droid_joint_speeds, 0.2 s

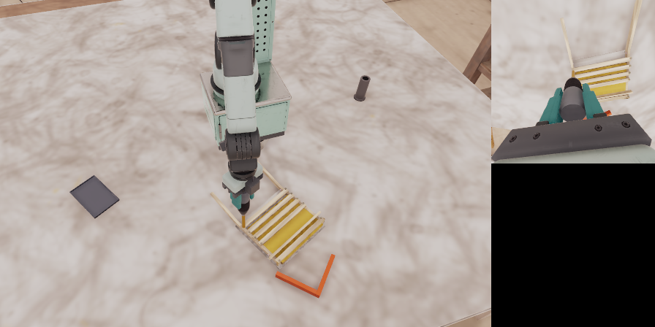R joints 17 30 4 121 -4 30 -35, 393 -127 193, -1 0 -100, -42 91 0, 36. Camera 901 -280 1010, -59 19 -78, 30 95 0

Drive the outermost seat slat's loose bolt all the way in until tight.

[0.00, 0.02, 0.00, -0.01, 0.00, -0.01, 0.00, 1.00]
